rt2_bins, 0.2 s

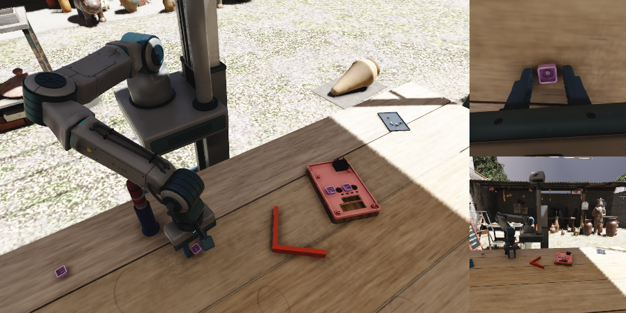R 175 555 20, 0 0 -100, 99 11 0, 37. Base. Camera 272 927 688, -37 -62 -69, -85 53 -2

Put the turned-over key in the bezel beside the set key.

0 128 128 128 128 128 128 216 128 128 128
